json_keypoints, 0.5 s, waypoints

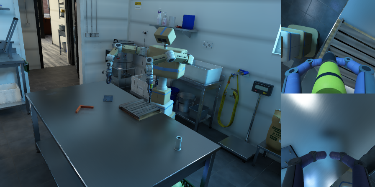R 377 -501 90, 0 -1 -100, -97 -25 0, 6, tips 0 -12 130, 0 11 131. L 447 82 162, -4 12 -99, 98 21 -1, 24, tips 0 22 130, 0 -18 129. Base. Camera 2135 961 894, -80 -47 -37, -53 85 7
{"right": {"points": [376.7, -499.7, 210.4, 389.5, -497.3, 90.4, 364.5, -503.8, 90.4], "thumb": [0.0, -11.7, 130.0], "index": [0.0, 10.7, 131.0]}, "left": {"points": [451.8, 67.4, 281.5, 468.5, 86.9, 162.2, 425.8, 77.5, 162.7], "thumb": [0.0, 21.9, 130.1], "index": [0.0, -18.3, 129.5]}, "base": [0.0, 0.0, 0.000]}

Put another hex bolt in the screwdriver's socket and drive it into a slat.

{"right": {"points": [376.6, -499.8, 210.4, 389.4, -497.4, 90.4, 364.5, -503.9, 90.4], "thumb": [0.0, -11.0, 129.6], "index": [0.0, 11.0, 131.1]}, "left": {"points": [452.2, 67.0, 279.7, 461.7, 84.9, 160.5, 433.5, 78.7, 160.8], "thumb": [0.0, 2.6, 118.7], "index": [0.0, 9.7, 108.5]}, "base": [0.0, -0.1, 0.000]}
